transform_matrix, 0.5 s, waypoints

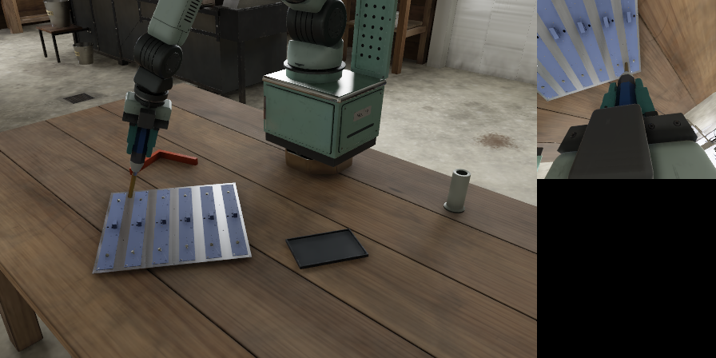R 483 -132 154, 17 -26 -95, 79 -54 29, 31. Camera 975 748 609, -63 -61 -48, -70 72 0
matrix: 0.590 0.790 0.167 0.483 0.799 -0.540 -0.265 -0.132 -0.119 0.289 -0.950 0.154; gripper: 0.031

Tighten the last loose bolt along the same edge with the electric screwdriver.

matrix: 0.591 0.804 0.063 0.509 0.776 -0.546 -0.315 -0.130 -0.219 0.235 -0.947 0.155; gripper: 0.000
